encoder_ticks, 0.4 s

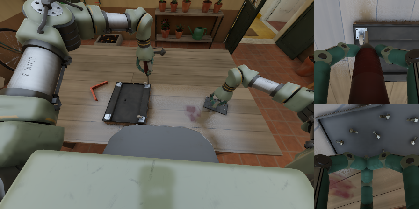R joints 70 54 -87 91 -125 95 -19, 481 -340 787, -9 6 -99, -89 -45 5, 0, tips 0 -8 132, 7 4 132, -6 4 131. L joints 103 16 -113 71 -97 91 -127, 590 96 950, -2 -2 -100, -86 -50 2, 26, tips 0 22 145, 18 -10 145, -18 -10 144. Torso joints 349. Base. Camera 96 3 1369, 53 4 -85, 7 -100 0
2844,2663,1063,3080,626,3126,1834,0,0,-8,132,7,4,132,-6,4,131,3225,2232,761,2858,946,3082,605,26,0,22,145,18,-10,145,-18,-10,144,349,0,0,2048

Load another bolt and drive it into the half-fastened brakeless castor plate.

2840,2666,1076,3138,682,3077,1671,0,0,-5,130,3,2,130,-3,3,130,3180,2366,853,3041,973,2957,684,11,1,-2,132,-7,11,126,5,0,130,349,0,0,2048
